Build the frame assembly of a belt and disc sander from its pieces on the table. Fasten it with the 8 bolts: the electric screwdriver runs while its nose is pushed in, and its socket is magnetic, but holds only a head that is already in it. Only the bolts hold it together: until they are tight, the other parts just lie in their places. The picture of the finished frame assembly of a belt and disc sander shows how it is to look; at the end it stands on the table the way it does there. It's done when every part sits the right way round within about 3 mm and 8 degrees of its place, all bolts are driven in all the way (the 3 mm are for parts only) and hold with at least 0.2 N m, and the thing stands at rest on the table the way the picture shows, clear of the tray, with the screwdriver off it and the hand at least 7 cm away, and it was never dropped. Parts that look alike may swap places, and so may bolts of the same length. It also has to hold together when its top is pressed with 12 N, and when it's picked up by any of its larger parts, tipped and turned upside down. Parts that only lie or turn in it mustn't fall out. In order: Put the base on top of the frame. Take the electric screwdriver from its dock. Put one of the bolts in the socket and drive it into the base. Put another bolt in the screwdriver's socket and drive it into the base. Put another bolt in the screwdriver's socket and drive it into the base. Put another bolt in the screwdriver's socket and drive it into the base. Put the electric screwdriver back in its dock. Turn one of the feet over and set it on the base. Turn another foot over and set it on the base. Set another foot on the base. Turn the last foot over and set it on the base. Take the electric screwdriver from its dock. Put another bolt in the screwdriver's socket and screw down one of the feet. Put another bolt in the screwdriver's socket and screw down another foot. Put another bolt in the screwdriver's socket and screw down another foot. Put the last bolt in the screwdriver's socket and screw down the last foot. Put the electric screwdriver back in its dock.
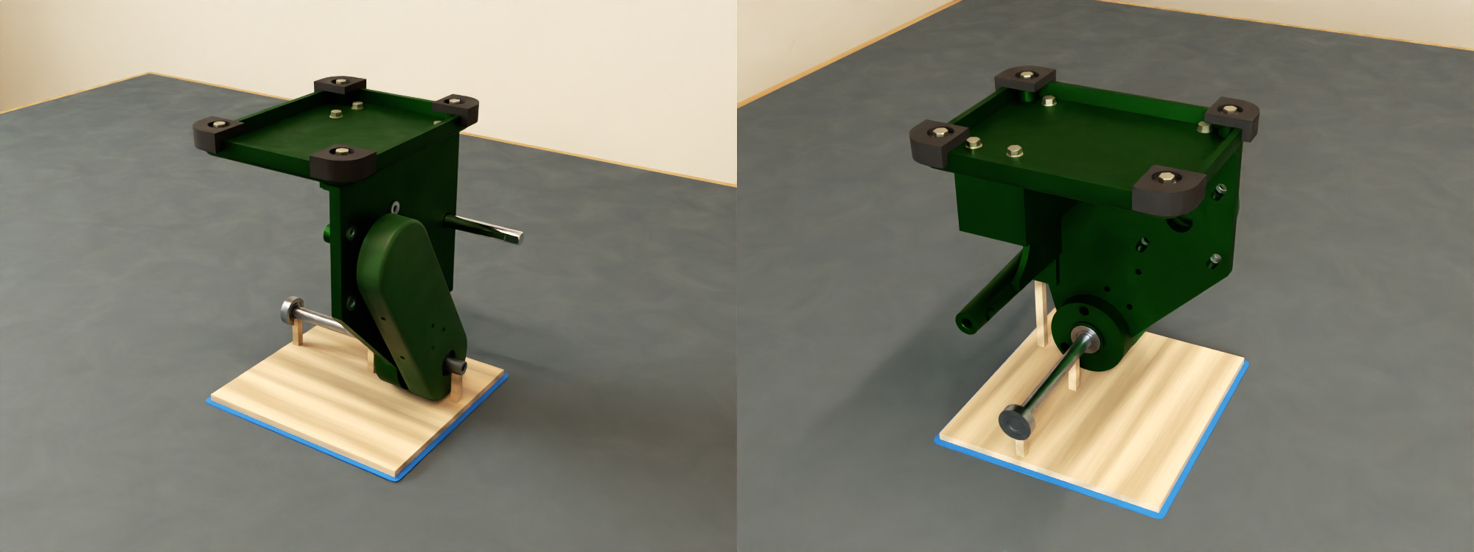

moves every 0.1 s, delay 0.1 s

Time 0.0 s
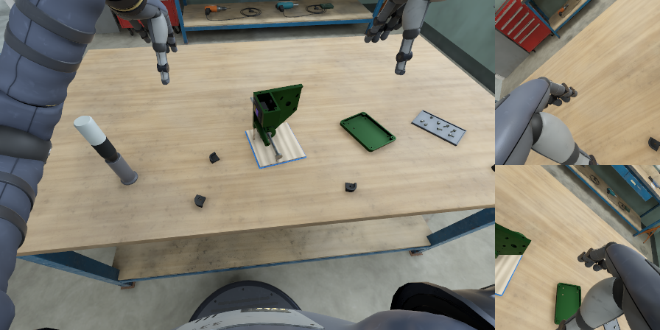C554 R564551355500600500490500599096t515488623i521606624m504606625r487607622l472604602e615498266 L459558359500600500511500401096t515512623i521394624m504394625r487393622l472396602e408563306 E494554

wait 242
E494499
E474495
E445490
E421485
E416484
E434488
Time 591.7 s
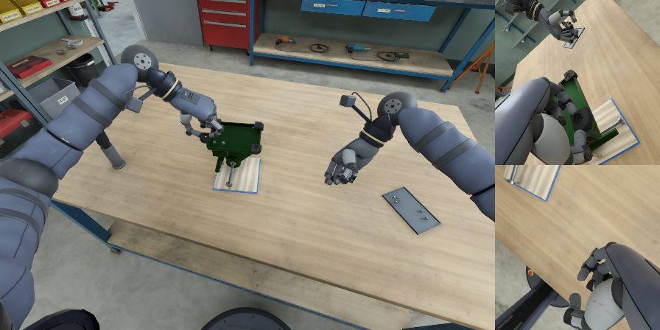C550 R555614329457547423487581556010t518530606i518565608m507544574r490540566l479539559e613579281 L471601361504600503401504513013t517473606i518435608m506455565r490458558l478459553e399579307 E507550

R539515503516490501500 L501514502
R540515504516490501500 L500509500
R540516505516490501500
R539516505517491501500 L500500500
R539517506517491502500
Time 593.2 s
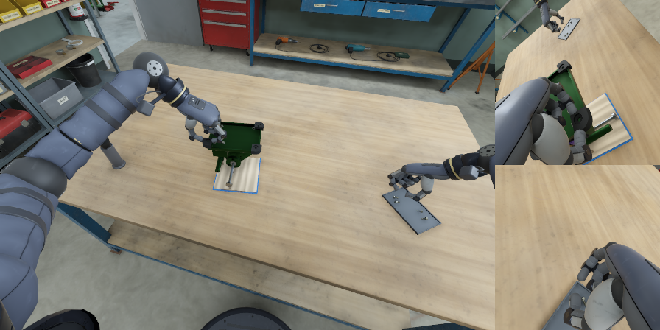C550 R621645343481596478439506579010t518530606i518565608m507544574r490540566l479539560e623584264 L471606362500600501401500511013t517473606i518435608m506455565r490458558l478459553e402580308 E507550

R517519506508496500500
R506516502504498499500
R501510500 Li500504498
R500504499 L500500499
hold
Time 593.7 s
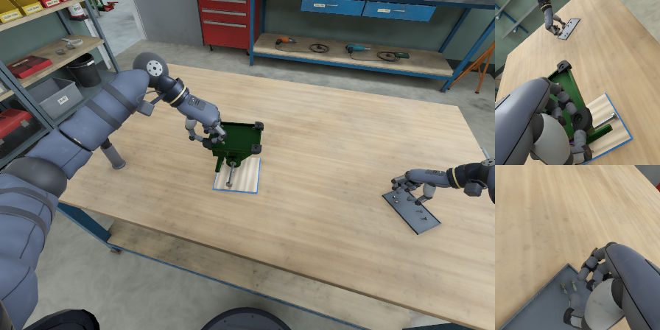C550 R626652345481597485436500577010t518530606i518565608m507544574r490540566l479539560e619586268 L471606362500600501401500511013t517473606i517435608m506455565r490458558l478459553e402580308 E507550

hold
hold
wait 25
L500503500498500499500
L500506501497501499500
L500507502
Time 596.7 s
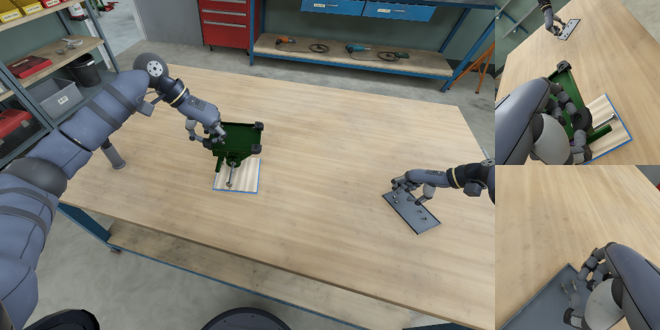C550 R626652345481597485436500577010t518530606i518565608m507544574r490540566l479539560e619586268 L472607362500600500401500511013t517473606i517434608m506455565r490458558l478459553e402580308 E507550

L501506501499500500500
L501504501
L502502502
hold
hold
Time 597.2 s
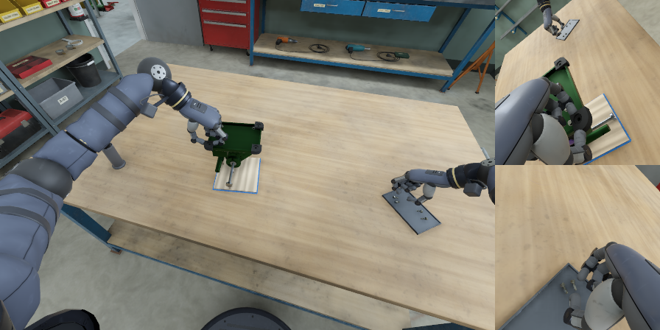C550 R626652345481597485436500577010t518530606i518565608m507544574r490540566l479539560e619586268 L472610363501600497401501512013t517473606i517435608m506455565r490458558l478459553e404581309 E507550

L501500500
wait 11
Lt500498499i501504499
hold
hold
hold
hold
hold
hold
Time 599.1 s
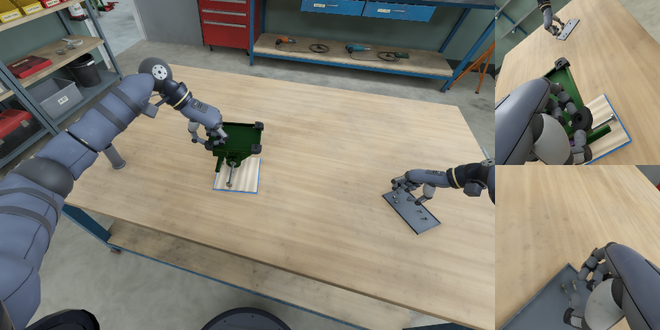C550 R626652345481597485436500577010t518530606i518565608m507544574r490540566l479539560e619586268 L473610363501600497401501512013t517473606i518434608m506455565r490458558l478459553e404581309 E507550

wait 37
Li500503499
hold
hold
hold
hold
hold
hold
hold
hold
hold
hold
hold
hold
hold
hold
hold
hold
hold
hold
hold
hold
hold
hold
hold
hold
Lt500498498
hold
hold
hold
hold
hold
hold
hold
Lt499498499
hold
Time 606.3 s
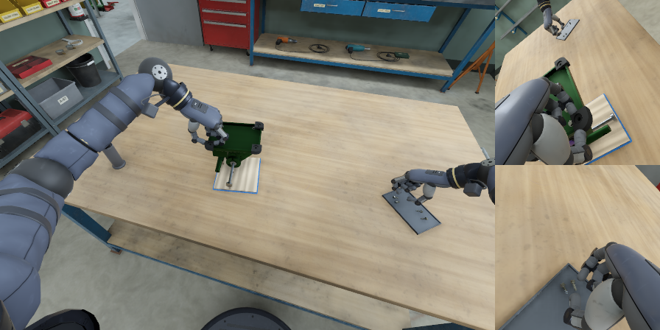C550 R626652345481597485436500577010t518530606i518565608m507544574r490540566l479539560e619586268 L473610363501600497401501512013t518472606i517434608m506455565r490458558l478459553e404581309 E507550

hold
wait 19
Lt500499500i500501500
Lt500501500i500499500
Lt500503500i500498500
Lt500504500i500496500
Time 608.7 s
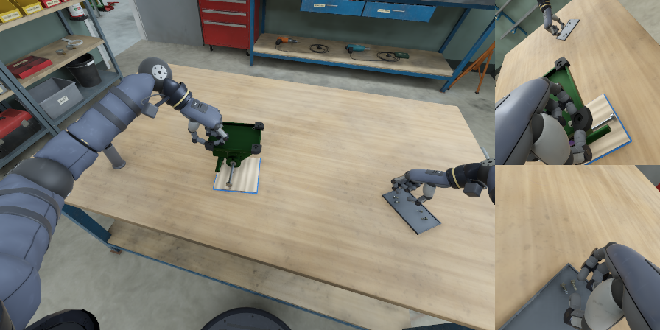C550 R626652345481597485436500577010t518530606i518565608m507544574r490540566l479539560e619586268 L473610363501600497401501512013t517473606i517434608m506455565r490458558l478459553e404581309 E507550

Lt499505500i499495499
Lt499504500i499495500m500501504r500502503l500502502
Lm500500506l500501504
L500498500i500499500m500501507r500501506
L500494500m500500505l500500503
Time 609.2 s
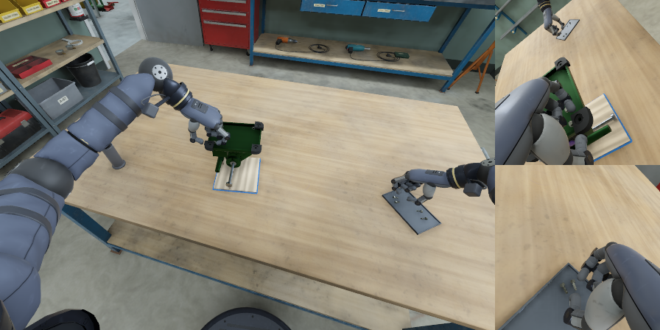C550 R626652345481597484436500577010t518530606i518565608m507544574r490540566l479539560e619586268 L473610363501600497401501512022t516479606i517428608m506456569r490460560l478460555e404581309 E507550

L499488500500500499500
L497480500500497497500r500500502l500500502
L495475501499494495500m500500501
L491473501498490493500l501500501
L488472500497486490500r500500501
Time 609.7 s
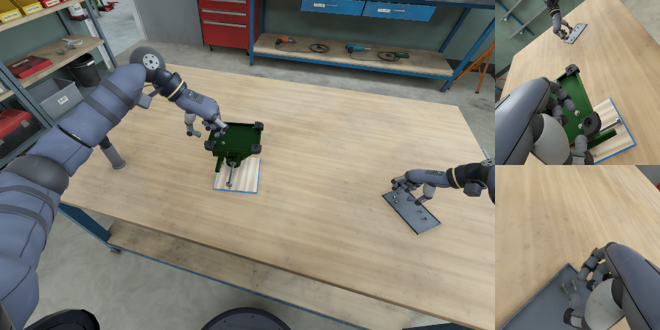C550 R626652345481597484436500577010t518530606i518565608m507544574r490540566l479539560e619586268 L471600363507600497400507505022t516479606i517428608m506456574r490460565l478460559e401578308 E507550

L487473500497485489500l501501501e479497486
L486475501497485488500
L485476501497485488500
L483477500497486489500
L480479501497486489500
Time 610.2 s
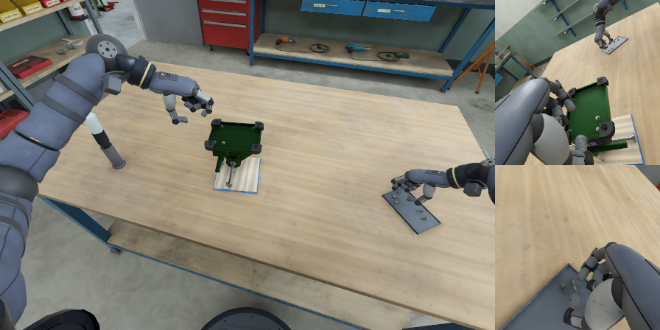C550 R626652345481597484436500577010t518530606i518565608m507544574r490540566l479539560e619586268 L465587364527596496406525479022t516479606i517428608m506456574r490460566l479461560e392578302 E507550

L478481501497485489500
L476483501497485489500
L474485501497485488500
L473488501497485488500
L473490500497486489500e479494472
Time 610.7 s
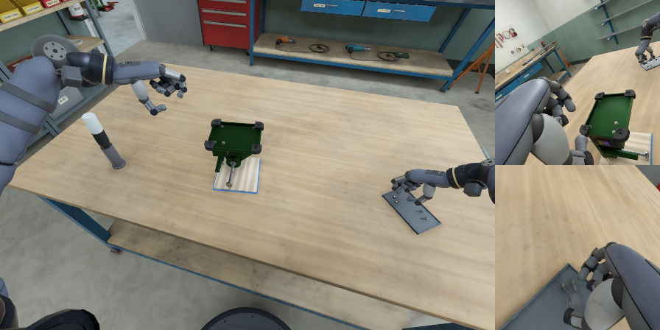C550 R626652345481597484436500577010t518530606i518565608m507544574r490540566l479539560e619586268 L452575365549587503426544449022t516479606i517428608m506456574r490460566l479461560e378577286 E507550

L472492501497486489500
L471494502497485489500
L471496502497485489500
L470498501497486489500
L469501501497486488500
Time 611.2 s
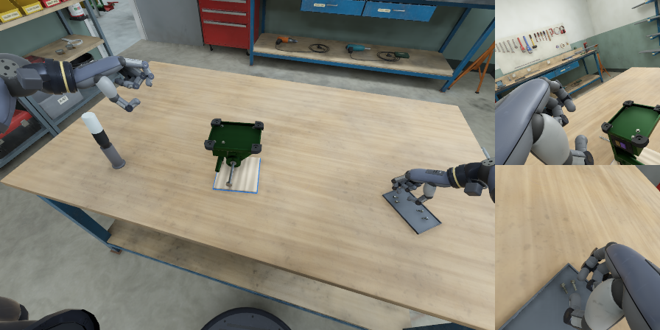C550 R626652345481597484436500577010t518530606i518565608m507544574r490540566l479539560e619586268 L436571366565575514454553429022t516479606i517428608m506456574r490460566l479461560e369572270 E507550

L468503501497486488500
L466505502496487488500
L465508502496487487500
L464511503496488486500e500514481
L462513503496489486500
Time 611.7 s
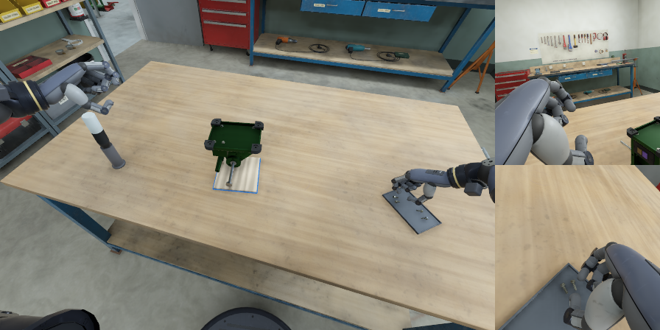C550 R626652345481597485436500577010t518530606i518565608m507544574r490540566l479539560e619586268 L420572367574561527484556419022t516479606i517428608m506456574r490460566l479461560e365571259 E507550

L460516503496490485500e509530489
L459520504495491484500e513534494
L459523505495493484500
L459525505496493484500e517532504
L460528505496493483500
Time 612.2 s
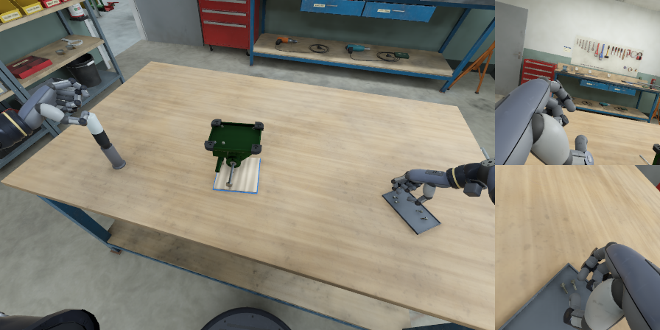C550 R626652345481597485436500577010t518530606i518565608m507544574r490540566l479539560e619586268 L396583370584538538518548414022t516479606i517428608m506456574r490460566l479461560e373591254 E507550

L461530506495494483500
L463532506495494484500e517522514
L465534506496493483500
L468536506495493483500
L470536506495493483500
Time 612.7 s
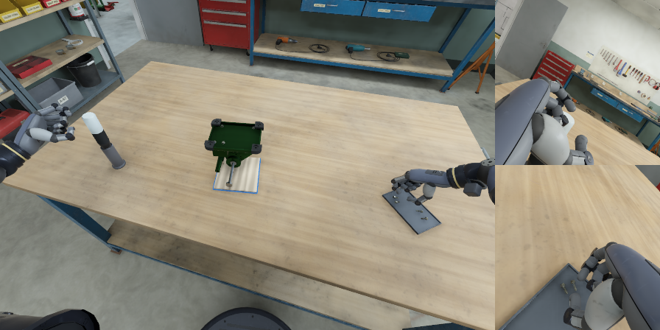C550 R626652345481597485436500577010t518530606i518565608m507544574r490540566l479539560e619586268 L377598373588515546540532414022t516479606i517428608m506456574r490460566l479461560e380600260 E507550

L472536507496493484500e516508525
L479532508497494486500
L495520509497497491500
L507507509
L507501506
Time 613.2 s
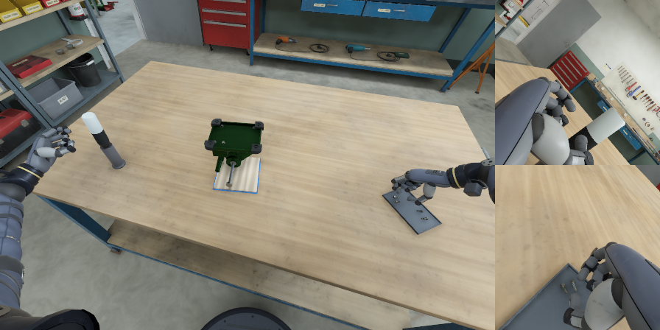C550 R626652345481597484436500577010t518530606i518565608m507544574r490540566l479539560e620586268 L366614377584495554554513417022t516479606i517428608m506456574r490460566l479461560e387603272 E507550

L502499502500499500500
hold
hold
L500500499
hold
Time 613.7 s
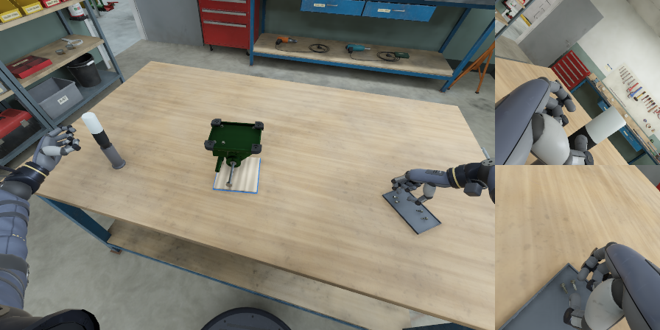C550 R626652345481597484436500577010t518530606i518565608m507544574r490540566l479539560e619586268 L367614379583495555555512417022t516479606i517428608m506456574r490460566l479461560e388604272 E507550

hold
hold
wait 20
Lt501502505i499496507m499500506r500500501
Lt502511514i500485515m499495524r500501515l501502506
Lt501523517i501473516m498470544r498490540l500498528
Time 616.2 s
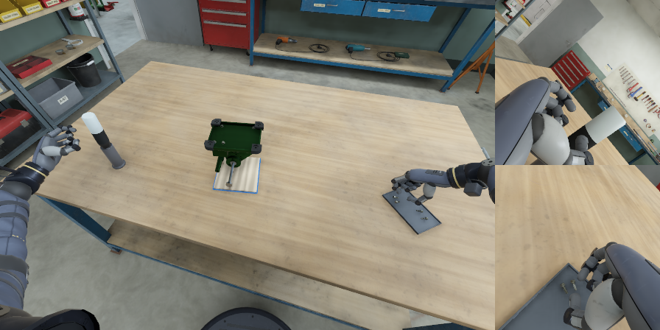C550 R626652345481597484436500577010t518530606i518565608m507544574r490540566l479539560e619586268 L367614379583495555555512417024t517480609i516425612m506457578r490460567l479461560e388604272 E507550

Lt498529511i505475509m497447543r497457553l496473547
Lt498523504i505486503m497451527r497435540l492444539
Li504495500m501470508r499444516l493441517
Lt499504499i501496499m501483500r501474501l495458496
Lm501489499r500489498l500484494
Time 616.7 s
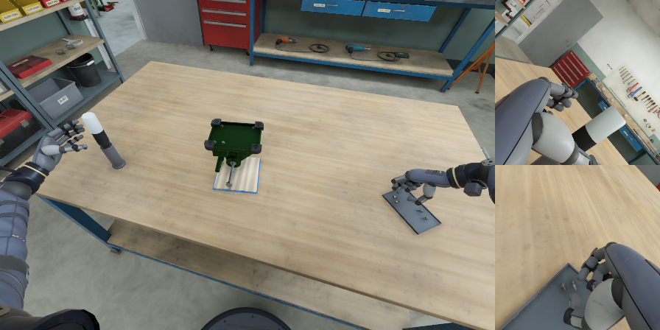C550 R626652345481597484436500577010t518530606i518565608m507544574r490540566l479539560e619586268 L367614379583495555555512417096t516512623i521396625m503401626r487398623l472403606e388604272 E507550

Lr500495499l500493496
hold
hold
hold
L500500501t500489501i500504500m500506500r500505500l500505503
L502500502i500509500m500512500r500512500
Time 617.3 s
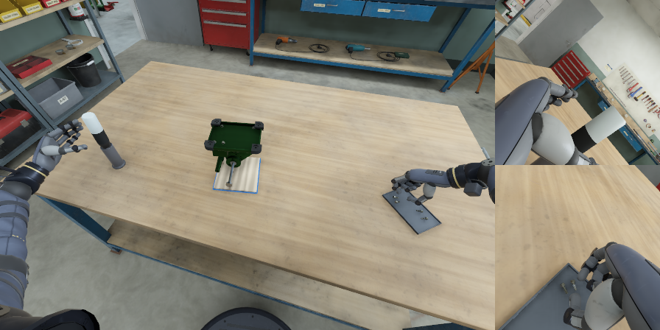C550 R626652345481597484436500577010t518530606i518565608m507544574r490540566l479539560e619586268 L367614379583495555555512417096t515512623i521396625m504394625r487393622l472399604e388604272 E507550

L506499504t500494501i500506500m500501500r500507500l500501501
L511499507t500487502i500504501m500503501r500506500l500501500
L516499510t501476501i500509501m500506501r500503500
L520499513t501472499i500513501m501510500l500501501
L523498515t501476498i500513500m501508500
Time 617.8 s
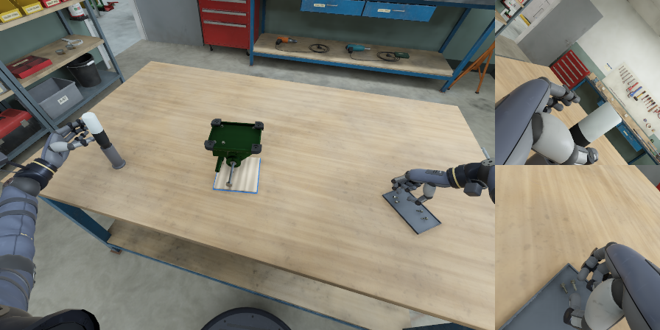C550 R626652345481597485436500577010t518530606i518565608m507544574r490540566l479539560e619586268 L373614383583495555555513417066t516487626i520410627m504404626r487405622l473406607e390606273 E507550

L523497516t499518499i501493498m500499499
L523498515t499528500
L520499513501501500500t499526500
L517499511t500509499m500499500
L513498509500500500500
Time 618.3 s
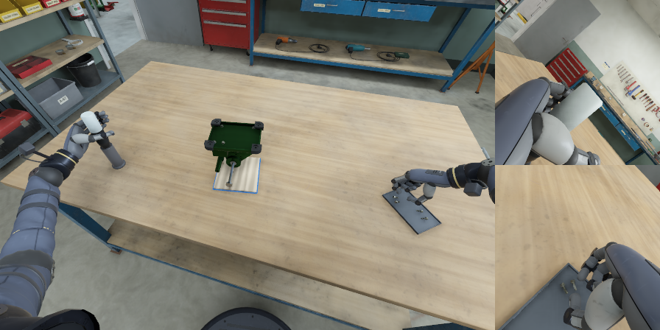C550 R626652345481597484436500577010t518530606i518565608m507544574r490540566l479539560e619586268 L386613391584495554554513417081t515502625i521406625m504405625r487405622l472404607e396609277 E507550

L510499506
L507499504
L504499502
hold
hold
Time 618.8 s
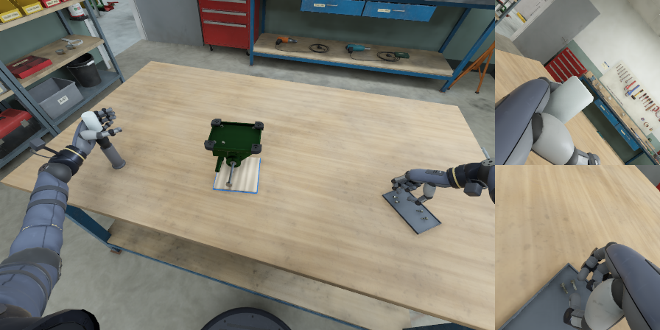C550 R626652345481597484436500577010t518530606i518565608m507544574r490540566l479539560e619586268 L389612393584495554554513417080t515501624i521406625m504405625r487405622l472404607e397610277 E507550

L500500500
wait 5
Li500501500
Lt503492501i500518499m500507499r500501500
Lt511472499i500544483m501531490r500521497l501509503
Lt514449489i499551456m501549467r502551476l504538501
Lt515446481i499533443m501546448r502554452l507559478
Lt508462481i499509456m501524451r504534444l505549450
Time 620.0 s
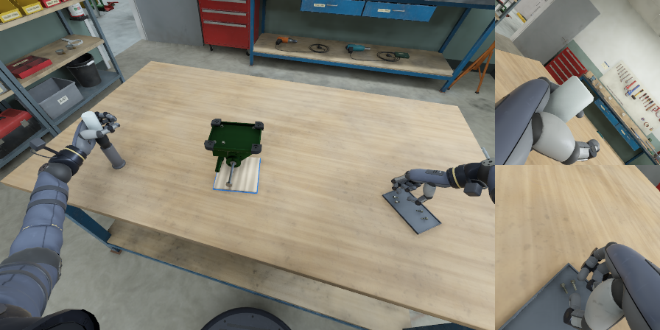C550 R626652345481597484436500577010t518530606i518565608m507544574r490540566l479539560e619586268 L389612393584495554554513417018t524475624i521449609m505436614r486429617l473416610e397610277 E507550

Lt504480486i500500482r502510462l503522451
Lt503494493i500498486m500500484l500501471
Lt502495494i500495484m500498484r500499483l499495480
Lt501494494i501493485m500498483r500498482l499493478
Lt500491492i501492483m500497482r500497481l499491478
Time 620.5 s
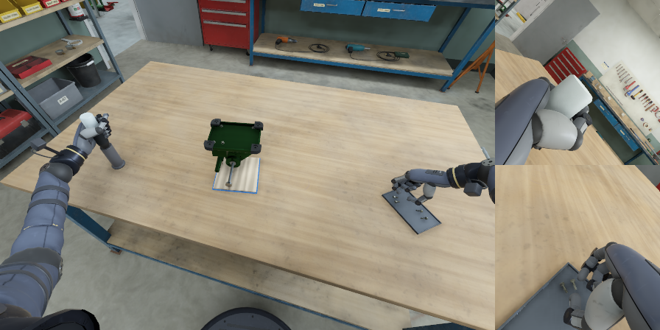C550 R626652345481597484436500577010t518530606i518565608m507544574r490540566l479539560e619586268 L389612393584494554554513417000t535441606i520463577m505462577r490465576l478468573e397610277 E507550

Lt500493495i501491483m500496482r500496480l499489477
Li501490481m501495481r499495478l499489477
Lt499493497i501490482m501494480r499494477l500491477
Lm501493479l500489477
Lt499492496i500490482r499492475
